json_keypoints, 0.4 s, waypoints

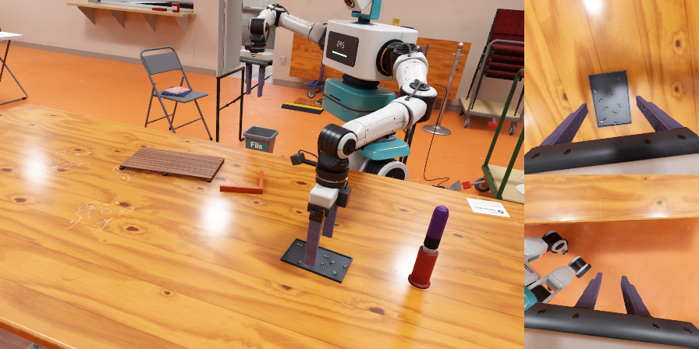R 375 -249 178, 0 0 -100, 64 -77 0, 44. L 494 610 44, 0 0 -100, -72 -69 0, 114. Base. Camera 895 1229 570, -33 -83 -44, -94 34 7
{"right": {"points": [374.8, -248.2, 297.7, 354.1, -223.9, 177.7, 395.3, -273.2, 177.8]}, "left": {"points": [493.4, 609.6, 163.7, 445.3, 563.4, 43.5, 541.8, 656.3, 43.8]}, "base": [0.0, 0.0, 0.000]}

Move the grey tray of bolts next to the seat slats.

{"right": {"points": [374.7, -248.3, 297.8, 354.0, -224.0, 177.7, 395.2, -273.2, 177.8]}, "left": {"points": [492.7, 608.8, 130.5, 444.8, 562.7, 10.2, 541.4, 655.5, 10.8]}}
